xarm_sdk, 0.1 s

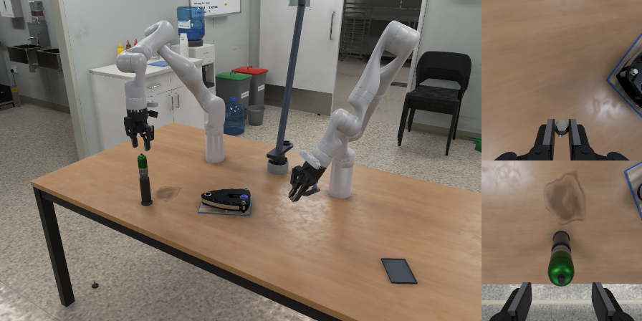R 563 -309 262, 0 0 -100, 0 100 0, 59. L 389 271 135, 30 -40 -87, -33 -89 30, 14. Camera 1561 783 844, -77 -49 -42, -54 84 0
right.set_servo_cartesian([562.7, -309.5, 261.6, 179.9, 0.0, 179.9])
right.set_gripper_position(584)
left.set_servo_cartesian([389.2, 271.1, 134.6, 160.9, -23.5, -12.5])
left.set_gripper_position(136)

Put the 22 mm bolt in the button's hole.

right.set_servo_cartesian([562.6, -309.2, 261.2, 180.2, 0.1, 179.9])
left.set_servo_cartesian([390.6, 227.6, 134.6, 157.1, -29.0, -23.4])
left.set_gripper_position(99)
